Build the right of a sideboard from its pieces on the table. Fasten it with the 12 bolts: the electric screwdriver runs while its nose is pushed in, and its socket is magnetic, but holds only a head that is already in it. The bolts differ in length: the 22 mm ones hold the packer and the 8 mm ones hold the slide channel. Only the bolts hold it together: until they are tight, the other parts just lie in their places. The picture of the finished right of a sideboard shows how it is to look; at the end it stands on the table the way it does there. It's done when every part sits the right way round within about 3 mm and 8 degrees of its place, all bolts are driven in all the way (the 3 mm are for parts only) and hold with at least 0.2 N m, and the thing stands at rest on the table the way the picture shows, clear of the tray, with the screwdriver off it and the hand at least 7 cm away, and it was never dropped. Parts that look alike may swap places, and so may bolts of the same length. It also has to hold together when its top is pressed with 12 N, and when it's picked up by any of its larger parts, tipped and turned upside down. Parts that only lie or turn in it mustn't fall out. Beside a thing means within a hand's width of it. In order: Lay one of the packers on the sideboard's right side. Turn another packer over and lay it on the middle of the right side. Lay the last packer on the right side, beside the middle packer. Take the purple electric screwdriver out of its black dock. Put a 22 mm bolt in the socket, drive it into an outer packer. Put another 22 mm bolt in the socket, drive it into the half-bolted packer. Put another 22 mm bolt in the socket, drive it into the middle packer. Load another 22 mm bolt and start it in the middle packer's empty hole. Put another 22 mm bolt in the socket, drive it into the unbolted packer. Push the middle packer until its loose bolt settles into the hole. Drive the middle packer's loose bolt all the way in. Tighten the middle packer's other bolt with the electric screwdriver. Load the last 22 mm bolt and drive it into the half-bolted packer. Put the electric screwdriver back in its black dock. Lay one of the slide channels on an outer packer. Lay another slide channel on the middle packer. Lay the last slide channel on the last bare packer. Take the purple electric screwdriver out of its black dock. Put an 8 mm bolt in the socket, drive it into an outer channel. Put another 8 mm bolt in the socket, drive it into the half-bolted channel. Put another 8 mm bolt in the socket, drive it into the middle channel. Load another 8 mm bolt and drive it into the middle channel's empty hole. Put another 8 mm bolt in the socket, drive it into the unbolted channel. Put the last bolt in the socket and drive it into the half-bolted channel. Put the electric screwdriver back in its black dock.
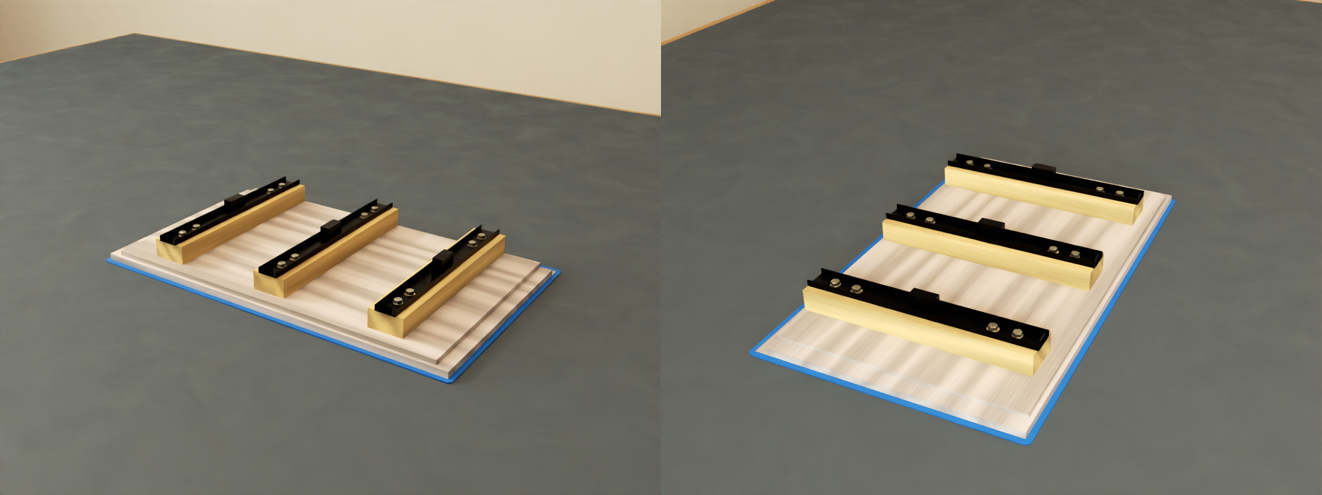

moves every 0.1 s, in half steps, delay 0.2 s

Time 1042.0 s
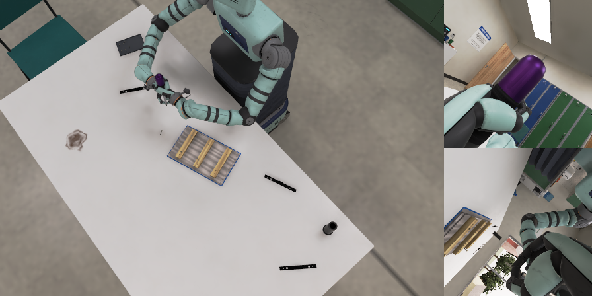C570 R409937466513513402599500513000t515534590i516543591m505536558e399926576 L407895481482494598596518519000t531447587i516472562m505473562e506935449

hold
hold
hold
hold
Lm499490485
hold
hold
hold
hold
Lm500490485
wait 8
Lm501490485
hold
hold
Lm500490485
hold
hold
hold
hold
hold
hold
hold
L503498501
L504502500
L505502502
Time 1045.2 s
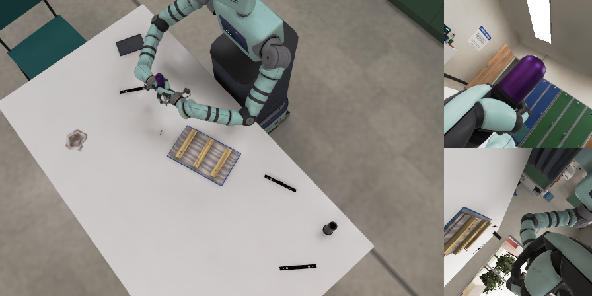C570 R409937466513513402599500513000t515534590i516543591m505536558e399926576 L407895481482494598596518519000t531447587i516472562m505473562e506935449

L504500502
hold
L503498501m499490485
hold
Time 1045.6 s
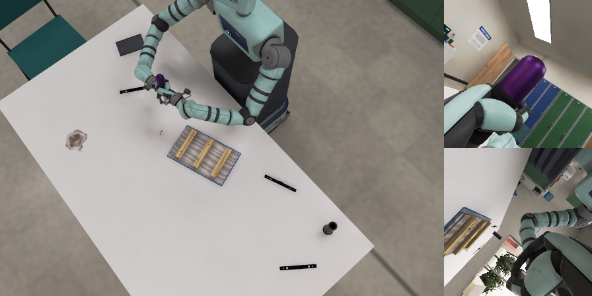C570 R409937466513513402599500513000t515534590i516543591m505536558e399926576 L407896481482494598596518519000t531447587i516472562m505473562e506935450

L503496501
Lm500490485
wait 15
Lm501490485
hold
hold
hold
hold
hold
Lm500490485
hold
hold
hold
hold
Lm499490485
hold
hold
Rt500499500i500501500
hold
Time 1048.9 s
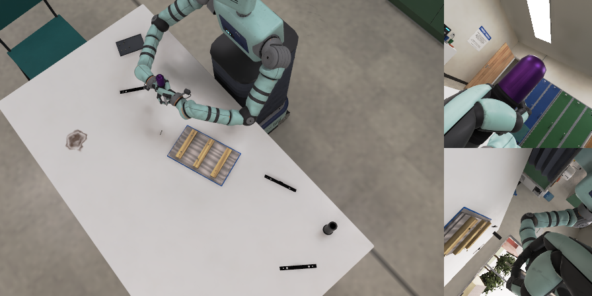C570 R409937466513513402599500513000t515533590i516544591m505536558e399926576 L407896481482494598596518519000t531447587i516472562m504473562e506936450

Rt500498500i500502500
Rt500497500i500503500
Rt500496500i499504500
Ri499504500m500500501 Lm500490484
Ri499503500m500500502
Ri500502500
Rm500500502 Lm501490485
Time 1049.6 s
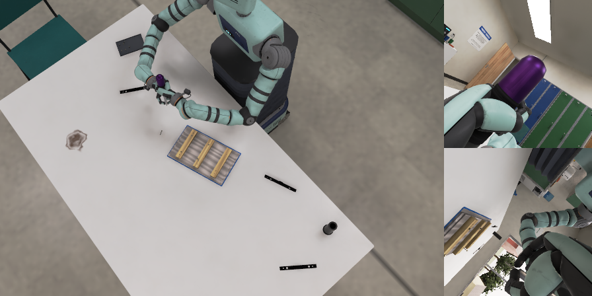C570 R409937466513513402599500513001t515529590i515549591m505536559e399926576 L407896481482494598596518519000t531447587i516472562m504473561e506936450

Rm500500502 L503492501
L503488501
L504482502
L504478502m500490485
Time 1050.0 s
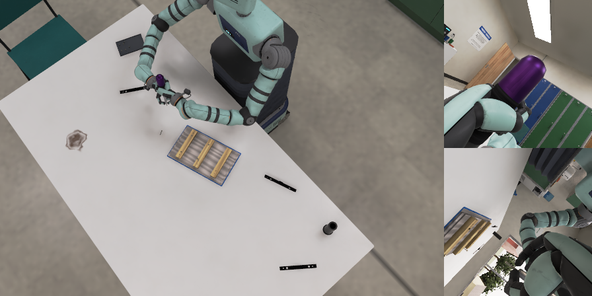C570 R409937466513513402599500513002t515529590i515550591m505536561e399926576 L407896481482494598596518519000t531447587i516472562m505473561e506935449

L504474502
L505474504
L505478504
L502482503
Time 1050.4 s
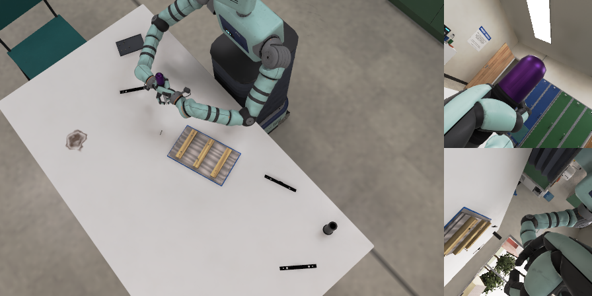C570 R409937466513513402599500513002t515529590i515550591m505536562e399926576 L408891481482494598596518519000t531447587i516472562m505473561e506933447

L501486502
L503492501
hold
hold
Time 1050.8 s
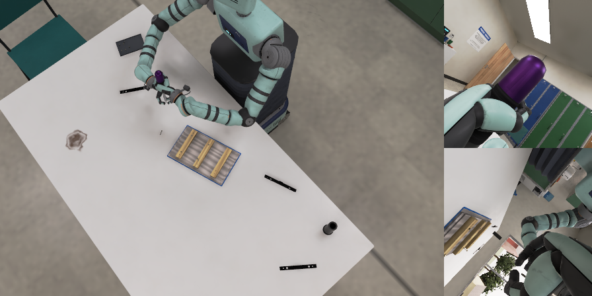C570 R409937466513513402599500513002t515529590i515550591m505536562e399926576 L408889481482494598597518519000t531447587i516472562m505473561e505932446

hold
Lm499490485
hold
Li502489481
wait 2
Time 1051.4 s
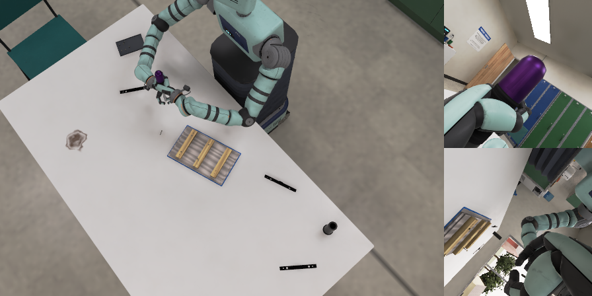C570 R409937466513513402599500513002t515529590i515550591m505536562e399926576 L408889481482494598596518519000t531447587i516472562m504473561e505932447

hold
Lm500490485
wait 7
Lm501489486
Li501490481
hold
hold
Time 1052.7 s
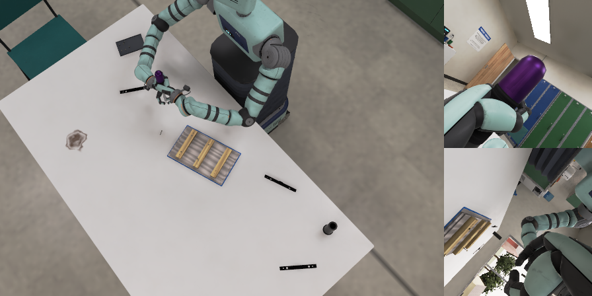C570 R409937466513513402599500513002t515529590i515550591m505536562e399926576 L408889481482494598596518519000t531447587i516472562m505473562e505932447

hold
Lm500490485
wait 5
Lm499490485
hold
hold
hold
hold
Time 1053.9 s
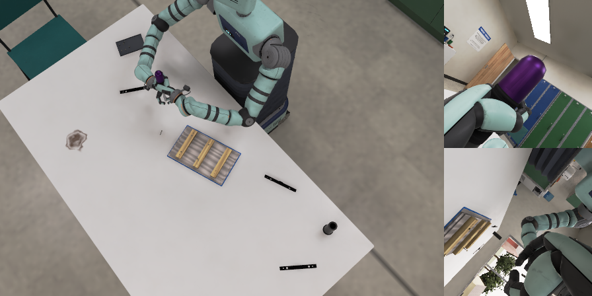C570 R409937466513513402599500513002t515529590i515550591m505536562e399926576 L408889481482494598596518519000t531447587i516472562m504473562e505932447

Lm500490485
hold
hold
hold
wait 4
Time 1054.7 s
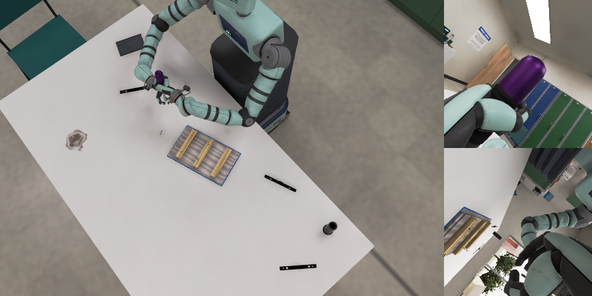C570 R409937466513513402599500513002t515529590i515550591m505536562e399926576 L408889481482494598596518519000t531447587i516472562m504473562e505932447

hold
Lm501490485
hold
hold
Lm500490485
hold
Li502490480
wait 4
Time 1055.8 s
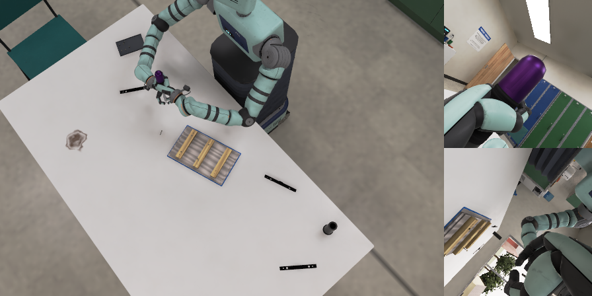C570 R409937466513513402599500513002t515529590i515550591m505536562e399926576 L408889481482494598596518519000t531447587i517472562m505473562e505932447

hold
hold
Li501490480
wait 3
Lm499490485
hold
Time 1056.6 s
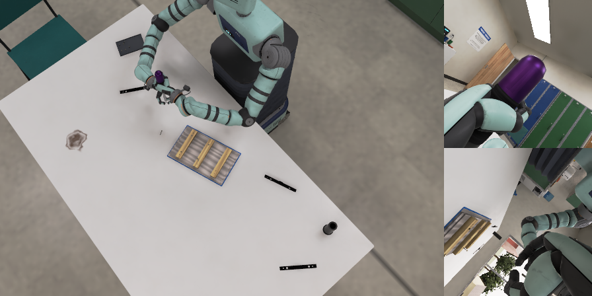C570 R409937466513513402599500513002t515529590i515550591m505536562e399926576 L408889481482494598596518519000t531447587i516472562m505473562e505932447

hold
hold
Lm500490485
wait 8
Lm501490485
hold
hold
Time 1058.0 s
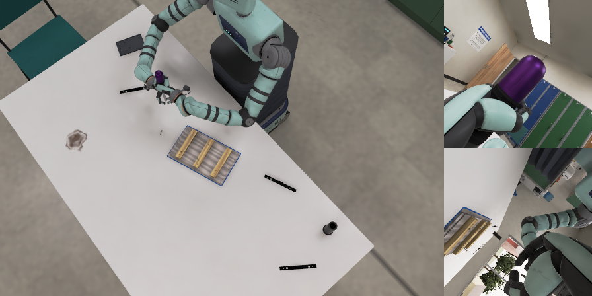C570 R409937466513513402599500513002t515529590i515550591m505536562e399926576 L408889481482494598596518519000t531447587i516472562m505473562e505932447

hold
hold
hold
Lm500490485
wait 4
Lm499490485
hold
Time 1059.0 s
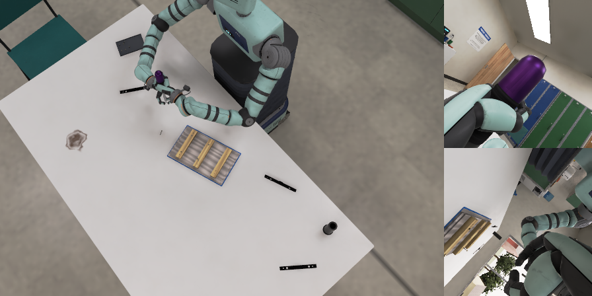C570 R409937466513513402599500513002t515529590i515550591m505536562e399926576 L408889481482494598596518519000t531447587i516472562m504473562e505932447

hold
hold
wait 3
R502498515i500501500 L503490501
R499498539 L505480502m500490484
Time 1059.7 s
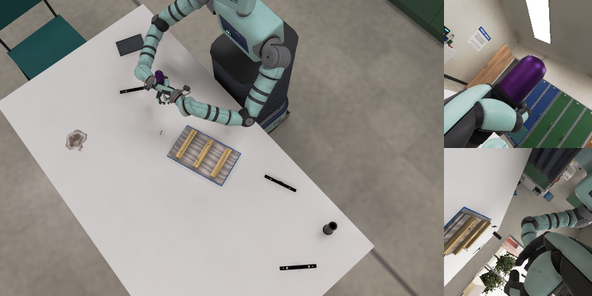C570 R409937466513513402599500513002t515529590i515550591m505536562e399926576 L408889481482494598596518519000t531447587i516472562m504473562e505932447

R513496552 L521484488500498500500e511502496
R543496547 L546498463500496500500
R569496537 L564508443500494500500m501490485
R586494530 L574516433500494500500
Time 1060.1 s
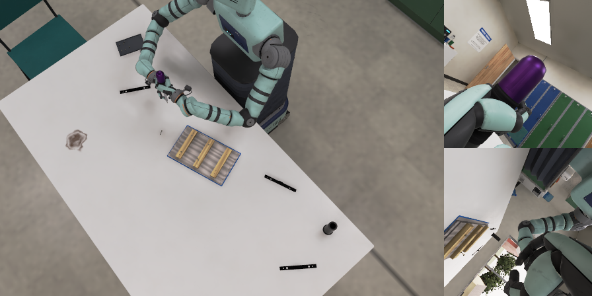C570 R413937475512513402599500513002t515529590i515551591m505536562e399927586 L412887477480493598596518521000t531447587i516472562m504473561e509933445

R572494521 L577520429500494500500
R534496511 L577520429500496500500
L573522431499496498500
L573522431499494498500t497489494m500490485
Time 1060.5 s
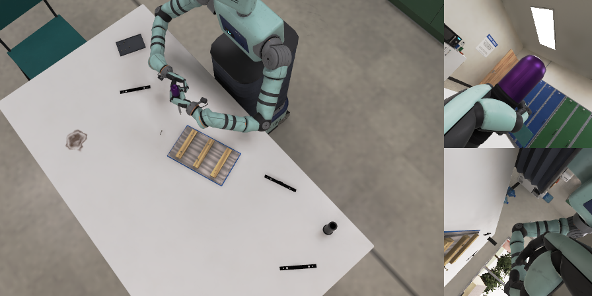C570 R426937480512513402599500512002t515529590i515551591m505536562e401929592 L429892462475492596595517526000t531447587i516472562m505473561e526936442

L574522433500494500500
L578524435500494500500
L579526437502494499500t497489493
L577526438502494499500
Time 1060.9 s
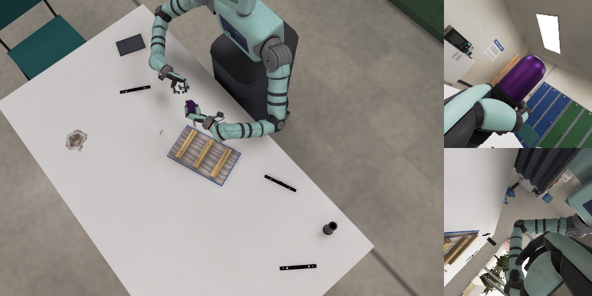C570 R426937480513513402599500513002t515529590i515551591m505536562e401929592 L445898446469492595593516532000t531448587i516472562m505473561e543938442

L577532441500492500500
L577542445502488499500
L575548453502486499500t498489493m499490485
L570552461501488497500e539516536
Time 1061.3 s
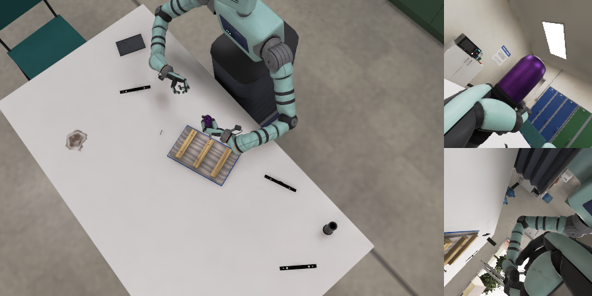C570 R426937480513513402599500513002t515529590i515551591m505536562e401929592 L460905434463490592591515538000t530447587i516472562m505473561e553939445

L555552471501490497500e514524538
L531550485500494500500
L511542496500498500500
L503530501
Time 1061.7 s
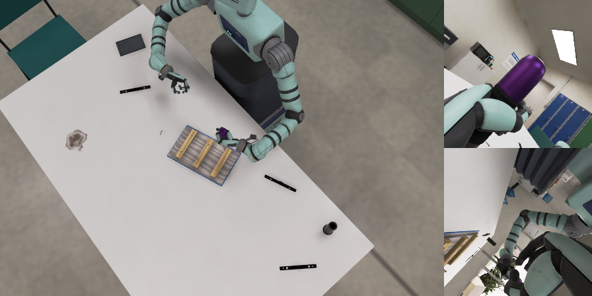C570 R426937480513513402599500513002t515529590i515551591m505536562e401929592 L473919425454489588587514548000t531447587i516472562m504473561e562944454

L500516504
hold
Li502490481
hold
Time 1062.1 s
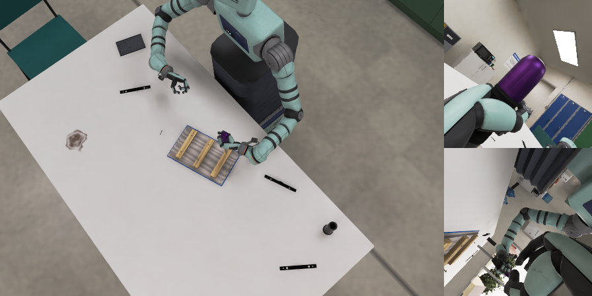C570 R426937480513513402599500513002t515529590i515551591m505536562e401929592 L473924425453488588587513548000t531447587i516472562m504473561e561945456

L499496503m500489486
hold
hold
hold
hold
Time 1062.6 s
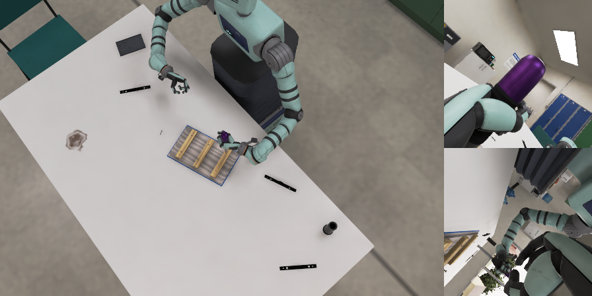C570 R426937480513513402599500513002t515529590i515551591m505536562e401929592 L473924425453488588587513548000t531447587i516472562m504473561e561945456

hold
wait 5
Li501490481
hold
hold
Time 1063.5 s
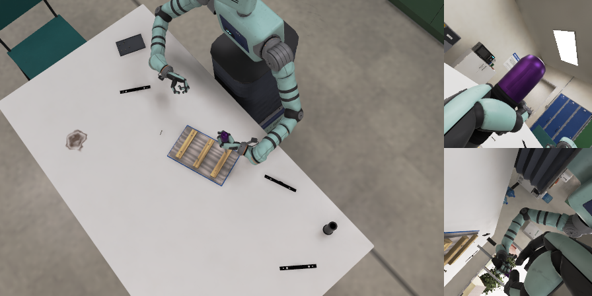C570 R426937480513513402599500513002t515529590i515551591m505536562e401929592 L473924425453488588587513548000t531447587i516472562m504473561e561945456

Lm501489486
hold
hold
hold
hold
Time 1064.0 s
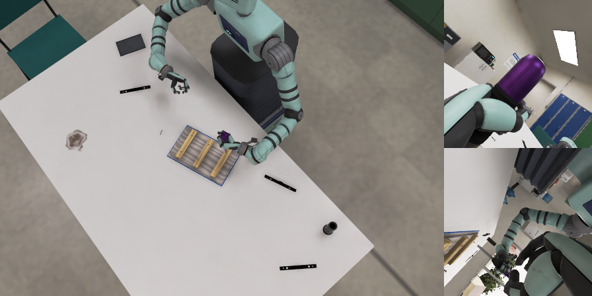C570 R426937480513513402599500513002t515529590i515551591m505536562e401929592 L473924425453488588587513548000t531447587i516472562m505473561e561945456

Lm499490486
hold
hold
hold
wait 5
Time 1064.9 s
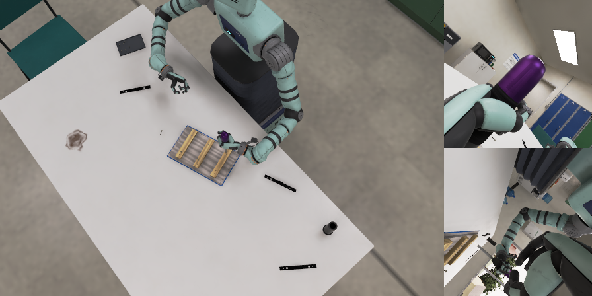C570 R426937480513513402599500513002t515529590i515551591m505536562e401929592 L473924425453488588587513548000t531447587i516472562m504473561e561945456

hold
hold
hold
hold
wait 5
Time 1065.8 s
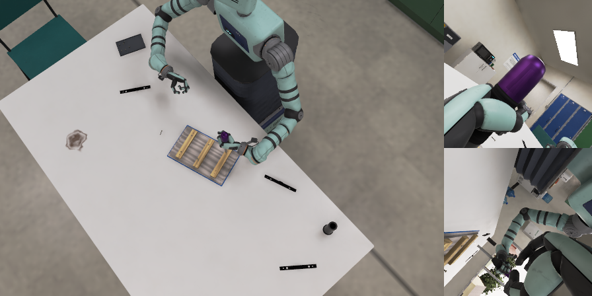C570 R426937480513513402599500513002t515529590i515551591m505536562e401929592 L473924425453488588587513548000t531447587i516472562m504473561e561945456

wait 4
Lm500489486
Li502490480
hold
hold
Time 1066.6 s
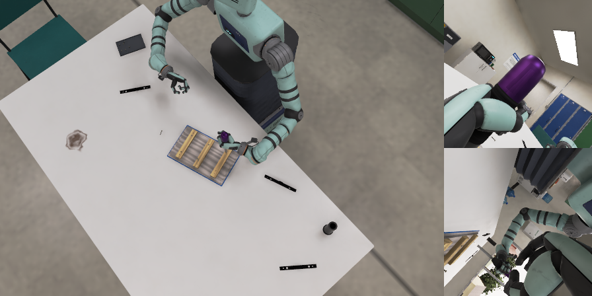C570 R426937480513513402599500513002t515529590i515551591m505536562e401929592 L473924425453488588587513548000t531447587i516472562m505473561e561945456

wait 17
Lt498489493
Li501490481
hold
hold
